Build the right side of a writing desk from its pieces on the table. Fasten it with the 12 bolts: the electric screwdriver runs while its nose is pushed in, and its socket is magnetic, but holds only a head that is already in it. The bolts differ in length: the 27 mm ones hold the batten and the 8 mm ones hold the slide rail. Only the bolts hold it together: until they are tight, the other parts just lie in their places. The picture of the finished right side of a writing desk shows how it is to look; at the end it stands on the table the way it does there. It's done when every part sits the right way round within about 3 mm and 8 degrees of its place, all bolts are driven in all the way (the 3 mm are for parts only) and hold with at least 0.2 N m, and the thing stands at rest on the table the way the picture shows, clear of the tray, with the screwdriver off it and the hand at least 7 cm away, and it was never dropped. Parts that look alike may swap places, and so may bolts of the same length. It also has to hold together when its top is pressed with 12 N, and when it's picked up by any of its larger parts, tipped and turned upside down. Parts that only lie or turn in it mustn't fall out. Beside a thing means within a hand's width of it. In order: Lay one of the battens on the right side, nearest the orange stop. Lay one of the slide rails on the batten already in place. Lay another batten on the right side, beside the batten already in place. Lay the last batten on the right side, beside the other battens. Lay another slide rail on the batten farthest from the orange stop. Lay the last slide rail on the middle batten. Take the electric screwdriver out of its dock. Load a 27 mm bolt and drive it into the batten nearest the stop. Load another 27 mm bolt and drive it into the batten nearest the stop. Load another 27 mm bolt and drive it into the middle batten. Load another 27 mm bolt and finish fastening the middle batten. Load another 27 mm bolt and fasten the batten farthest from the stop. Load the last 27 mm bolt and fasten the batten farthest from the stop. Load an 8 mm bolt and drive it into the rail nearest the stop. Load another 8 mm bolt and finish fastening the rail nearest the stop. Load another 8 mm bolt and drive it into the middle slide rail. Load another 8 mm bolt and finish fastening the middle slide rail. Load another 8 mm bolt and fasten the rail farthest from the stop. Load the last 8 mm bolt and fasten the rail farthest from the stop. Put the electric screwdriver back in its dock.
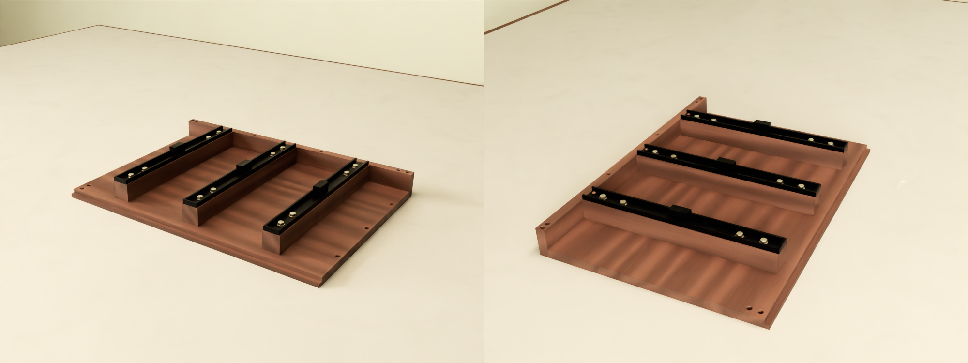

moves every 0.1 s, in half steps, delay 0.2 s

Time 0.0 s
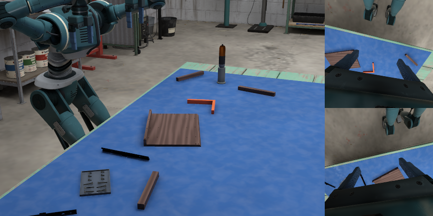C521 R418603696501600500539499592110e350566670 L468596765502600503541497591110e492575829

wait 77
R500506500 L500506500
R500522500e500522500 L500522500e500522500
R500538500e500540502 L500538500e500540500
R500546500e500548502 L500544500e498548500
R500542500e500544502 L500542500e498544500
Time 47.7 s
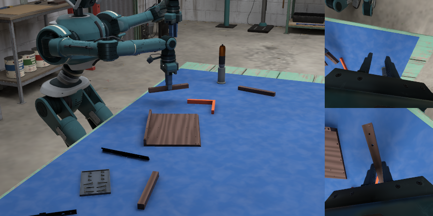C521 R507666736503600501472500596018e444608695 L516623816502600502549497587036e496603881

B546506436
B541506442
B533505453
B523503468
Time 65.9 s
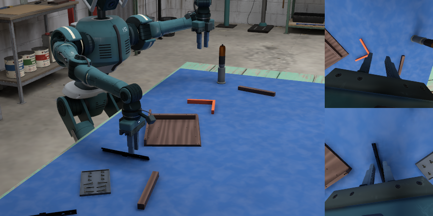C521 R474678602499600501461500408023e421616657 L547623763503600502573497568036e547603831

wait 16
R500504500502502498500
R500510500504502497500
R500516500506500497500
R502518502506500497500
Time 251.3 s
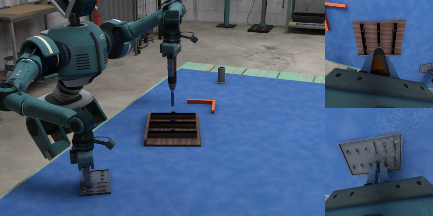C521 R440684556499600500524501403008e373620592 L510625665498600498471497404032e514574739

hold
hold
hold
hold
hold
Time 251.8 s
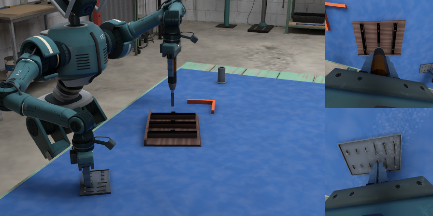C521 R440684556499600500524500403002e373620591 L510625665498600498471497404032e514574739

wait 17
L499498496
R498502502 L492498487494506503500
R498496502 L483500474489514506500
R498484502 L470500456482524511500
R500474502 L455500439472534515500
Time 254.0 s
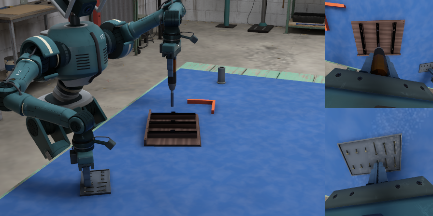C521 R440684556499600500524500403002e373620592 L509625664497600496469495405032e514574739

R506472509503498495500 L445498426464540516500
R514472522506494487500 L439498419458544517500
R526472542510488476500 L439498417456546514500
R537474563514482465500 L439496419455542512500
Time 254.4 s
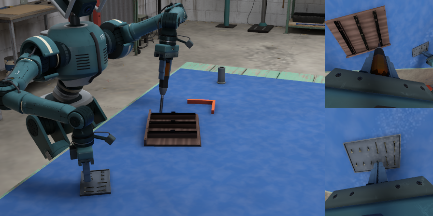C521 R440679557500600501525501403002e372618591 L500626651483596479449473418031e516580735

R546476575519476456500 L445496428459536509500
R552474586520474450500 L453500441465530508500
R552474590519474446500 L468504459476520504500
R552474588517476444500 L482506477488510502500
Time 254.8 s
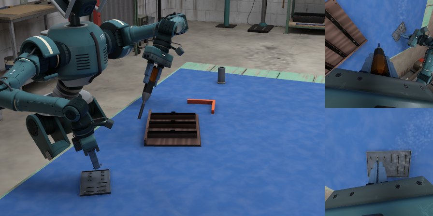C521 R448673570524596512538502407002e364618592 L488626634464583458432446451032e517589729

R552470590514478443500e463508510 L490506490494504501500
R548470587512480443500 L495502497
R544472578511482447500 L498500500
R537474563509486458500 L498500500
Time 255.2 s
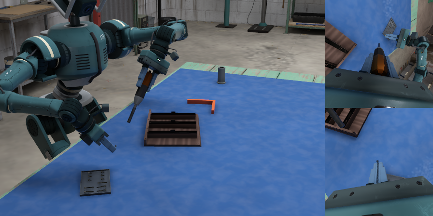C521 R460667589557577530553494416002e356621595 L483628627458577452429439464032e517594726

R528478544505490471500
R517484527503494483500
R507490515
R501494508
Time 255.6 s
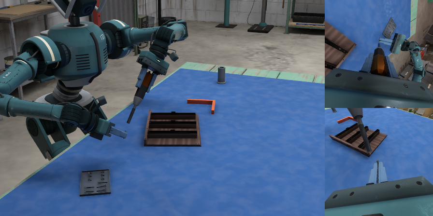C521 R468661603574554541558481421002e353624596 L482628627458577452429439464032e517594726

hold
hold
hold
hold
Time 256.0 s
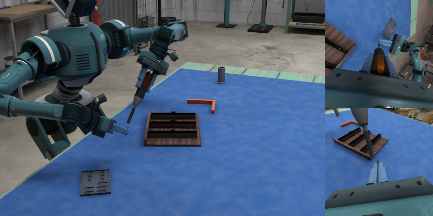C521 R469659605575551542558480421002e353625596 L482628627458577452429439464032e517594726

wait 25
L502500498495508497500
L503502493487526486500
L504506489479542473500
L504508487472554466500
L503508491471558464500e498510490
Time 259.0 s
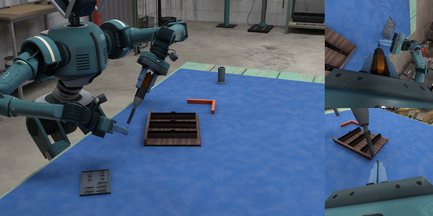C521 R469659605575551542558480421002e353625596 L483629626458577453423442474032e517596725

R500498500 L499506494474552468500
L497504496482536477500
L495502497492516489500
L493498497500498502500
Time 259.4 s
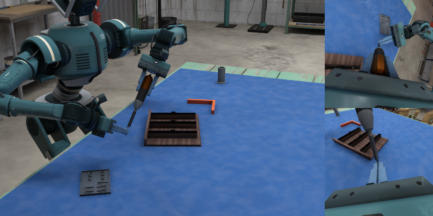C521 R469659605575551542558480421002e353624596 L483630623458578454409463519032e516598723

R500498502500500498500 L494496499508484511500
L496498501516468522500
L498496500524452532500
L500498500529440540500
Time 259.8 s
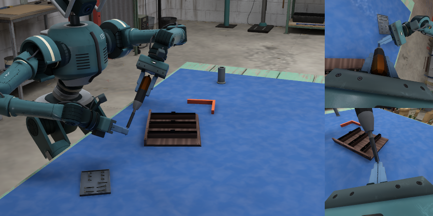C521 R469659605575551542558479421000e353624596 L482630623459579454409465520032e516598722

L500498500530436542500
L500498500532436541500
L500498500534432543500
L500498500534430545500
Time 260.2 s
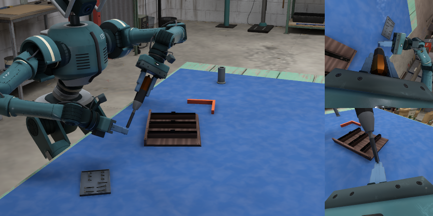C521 R469659605575551542558479421000e353624596 L482631623458577452423442473032e516596723

L500498500534430545500
L500500500529442536500
L500498500513470518500
hold
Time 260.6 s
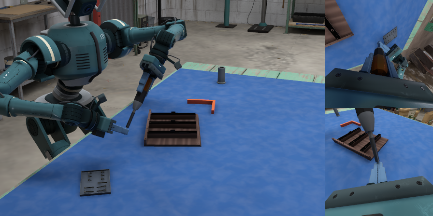C521 R469659605575551542558479421000e353624596 L482631624458576450471437428032e515593723

L502498500500500500500
L500498500
hold
L500498502495506495500
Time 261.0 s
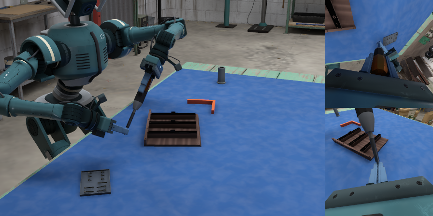C521 R469659605575551542558479421002e353624596 L482631624459576450486440421032e515592723

L502498502482532479500
L502500502471560462500
L500500500465574453500
L500498498463576454500
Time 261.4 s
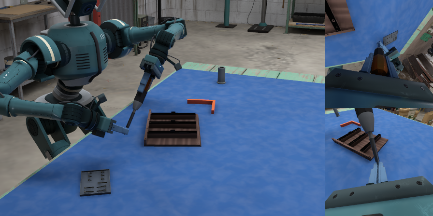C521 R469659605575551542558479421000e353624596 L482631624459576450474437427032e515593724

L500498500461578452500
L500500500461578452500e500510498
L500500500463574454500
R500498500 L500498500469564461500
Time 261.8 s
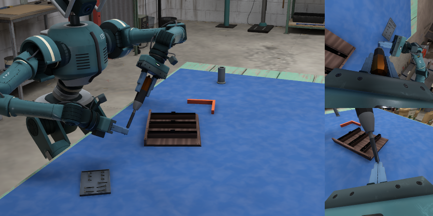C521 R469659605575551542558479421000e353624596 L482631623458578453421443476032e516597722

L500498500485530482500
L500498500500496502500
L500498500505490505500
hold
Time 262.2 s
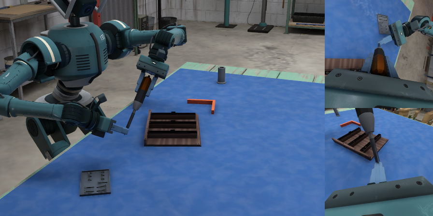C521 R469659605575551542558479421000e353625596 L482631623459579454409465523032e516599722

hold
hold
hold
R500500500500500500514 L498498500
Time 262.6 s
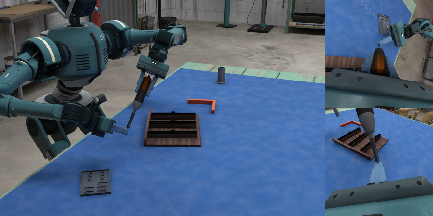C521 R469659605575551542558479421000e353625596 L483631623459579454409463518032e515598722

R500500500500500500509 L498498500498500502500
hold
hold
hold
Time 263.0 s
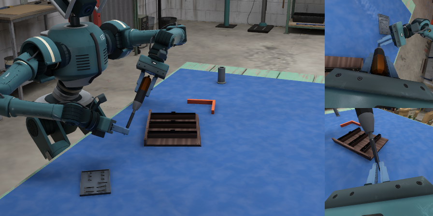C521 R469659605575551542558479421008e353625596 L482631623458578454409462518032e516598722

hold
hold
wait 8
R498498500
R496496499
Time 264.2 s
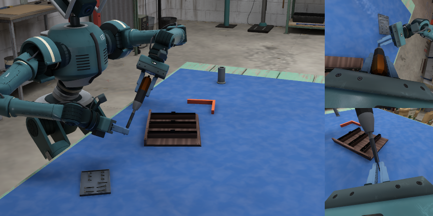C521 R469659605575551542558479421008e353625596 L482631623458578454409462518032e516599722

R490496492500500502500 L503498504500500500500
R485494484499500504500 L508498511502500498500
R480498469496504515500 L517498526505498495500
R479508449495510527500 L530498544511498494500
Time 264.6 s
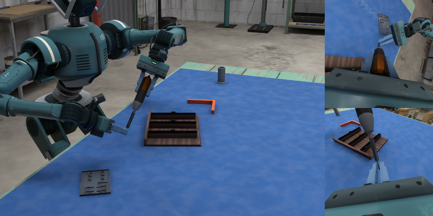C521 R467659604575552542558480421008e352624596 L483631623458579454409462518032e516599722

R479518428491514540500 L542500564515498491500
R477526413489516553500e544480484 L553500580518496487500
R473528403488520559500 L560498589522496484500
R473530401484522558500 L560500589522496486500
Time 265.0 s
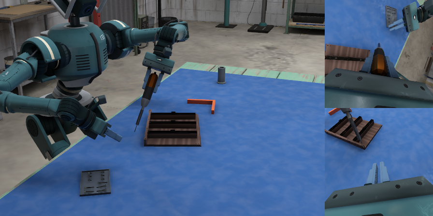C521 R462661591562571533556490418008e354622595 L490631635465585461406467513032e518596728

R472534397482524558500 L560500589522496486500
R472534397479526556500 L559502593522496486500
R473530405479526552500 L559500595522498484500e506480558
R478526419480522546500 L563498595522498484500
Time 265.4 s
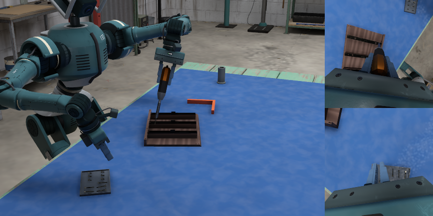C521 R456668569530594516542502409008e368618592 L504631654476594475403477505032e521592741

R481522440483516533500 L563498595524496486500
R488520466489508520500 L560498591522496486500
R493516485493504509500 L554498578520496486500
R497510494 L546504563516496489500
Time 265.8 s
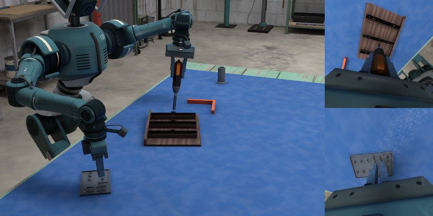C521 R451674553501600502528501404008e384616591 L518631675488599491401488500032e523589753

R500508500 L530510542511498492500
L516510522505500495500
L506510509
L500508502502500500500
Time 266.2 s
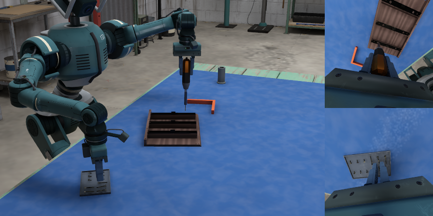C521 R451676552499600500527500404008e386617592 L526633687495600501400495497032e523589761

L500504498
L500500498
Le498492500
hold
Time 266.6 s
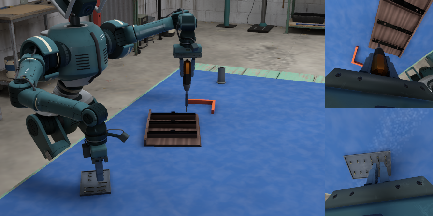C521 R451676552499600500527500404008e386617592 L527635688496600502400496497032e523589761

hold
hold
hold
hold
hold
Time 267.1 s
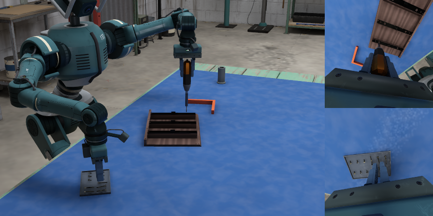C521 R451676552499600500527500404008e386617592 L527635688496600502400496497032e523588762

hold
hold
hold
hold
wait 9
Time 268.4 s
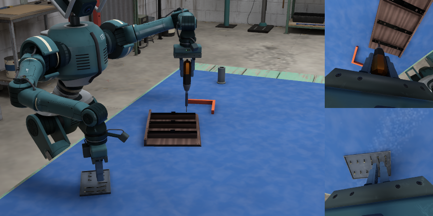C521 R451676552499600500527500404008e386617592 L527634688496600502400496497032e523588761

hold
hold
hold
hold
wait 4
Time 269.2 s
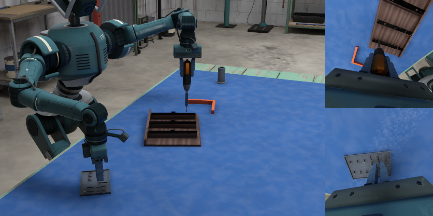C521 R451676552499600500527500404008e386617592 L527634688496600502400496497032e523588762

hold
hold
hold
hold
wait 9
